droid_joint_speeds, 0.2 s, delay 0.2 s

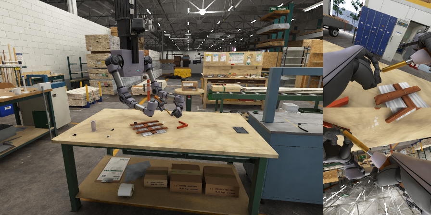R joints 16 -5 63 -100 102 -57, 452 45 1027, 20 90 38, -69 41 -59, 0, tips 35 63 104, 21 37 69, 5 36 69, -11 31 64, -25 29 61. L joints 21 0 65 76 -71 -29, 527 26 891, -27 -83 -49, -88 42 -23, 0, tips 16 -42 108, 21 -52 109, 5 -44 67, -12 -42 59, -28 -39 54. Torso joints 550. Base. Camera 1440 -1221 1384, -61 75 -26, 77 64 0

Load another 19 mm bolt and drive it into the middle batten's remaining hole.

[0.01, 0.00, -0.01, 0.00, 0.00, 0.00, 1.00, 0.000, 0.000, 0.000, 0.000, 0.000, 0.000, 0.000, 0.000, 0.000, 0.000, 0.000, 0.000, 0.000, 0.000, 0.000, 0.04, 0.00, -0.06, 0.00, -0.02, -0.02, 1.00, 0.000, 0.000, 0.000, 0.000, 0.000, 0.000, 0.000, 0.000, 0.000, 0.000, 0.000, 0.000, 0.000, 0.000, 0.000, 0.000, 0.000, 0.000, 0.00]
